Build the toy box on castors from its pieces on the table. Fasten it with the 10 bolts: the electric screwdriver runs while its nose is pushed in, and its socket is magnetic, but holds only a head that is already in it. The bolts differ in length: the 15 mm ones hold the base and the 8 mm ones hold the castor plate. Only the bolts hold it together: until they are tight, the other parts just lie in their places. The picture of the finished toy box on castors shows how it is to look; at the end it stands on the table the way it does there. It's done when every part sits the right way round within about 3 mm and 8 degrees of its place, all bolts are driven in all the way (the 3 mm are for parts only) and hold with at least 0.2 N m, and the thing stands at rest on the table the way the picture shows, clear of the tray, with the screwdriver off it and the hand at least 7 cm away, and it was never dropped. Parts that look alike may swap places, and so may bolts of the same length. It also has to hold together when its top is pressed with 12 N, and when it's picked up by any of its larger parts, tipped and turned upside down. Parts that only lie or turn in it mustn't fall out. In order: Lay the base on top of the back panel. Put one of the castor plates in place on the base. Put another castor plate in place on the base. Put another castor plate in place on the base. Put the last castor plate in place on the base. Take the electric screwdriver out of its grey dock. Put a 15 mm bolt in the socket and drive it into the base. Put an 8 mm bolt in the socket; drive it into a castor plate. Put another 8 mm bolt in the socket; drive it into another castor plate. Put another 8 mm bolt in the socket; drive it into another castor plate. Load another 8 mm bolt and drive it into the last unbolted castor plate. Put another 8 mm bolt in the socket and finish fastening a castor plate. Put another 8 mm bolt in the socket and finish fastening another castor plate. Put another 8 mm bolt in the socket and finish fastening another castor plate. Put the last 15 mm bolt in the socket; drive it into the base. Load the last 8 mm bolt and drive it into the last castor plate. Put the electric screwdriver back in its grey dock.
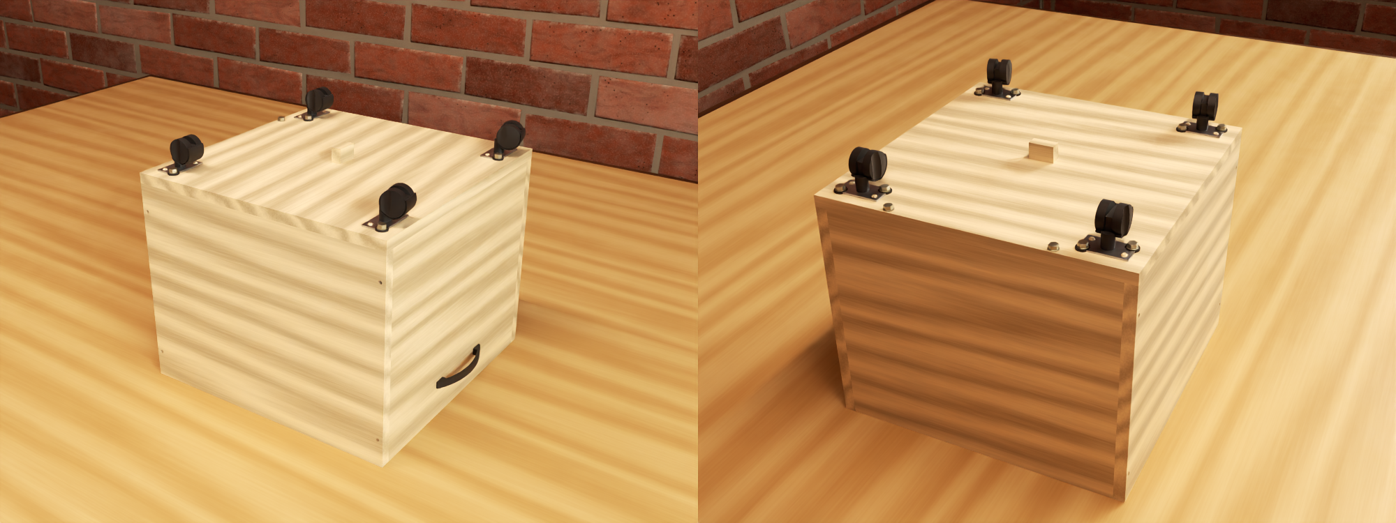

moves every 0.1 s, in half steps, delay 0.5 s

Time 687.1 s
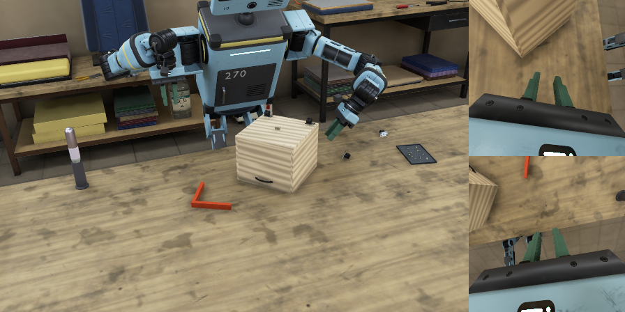C528 R444645625500600500405500469024e390622668 L585693646439579494491500600028e640651723

B509513500
B505508500
hold
hold
hold
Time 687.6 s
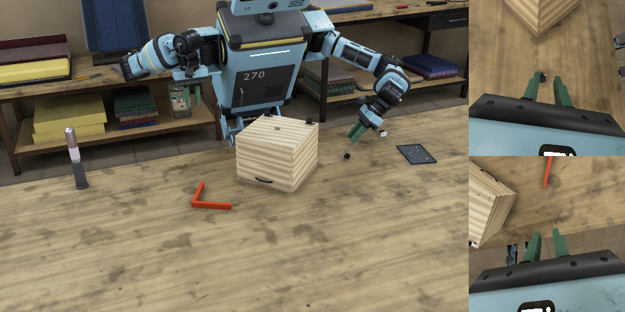C528 R461645620500600500405500469024e406622663 L602693641439579494491500600028e656651719

hold
hold
hold
hold
hold
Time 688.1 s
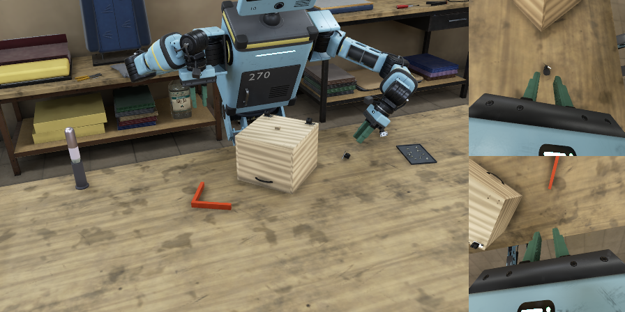C528 R464645619500600500405500469024e409622662 L605693640439579494491500600028e658651718

hold
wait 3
L500508500
L498524502
L499536504
L499540504
